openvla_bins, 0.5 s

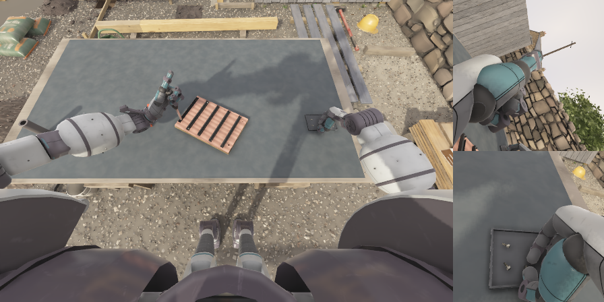R 478 -126 833, -19 37 91, 41 -81 42, 0, tips 24 44 133, 27 72 134, 9 55 92. L -163 -210 636, 91 15 -39, -27 92 -28, 0, tips 85 -117 98, 31 -47 84, 7 -42 72. Base. Head 0 68. Camera 726, 0 -38 -93

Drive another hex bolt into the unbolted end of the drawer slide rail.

129 128 130 128 128 128 0 128 132 128 128 125 128 128 128 128 128 128 128 128 128 128 0 128 128 128 128 128 128 128 128 128 128 128 128 128 128
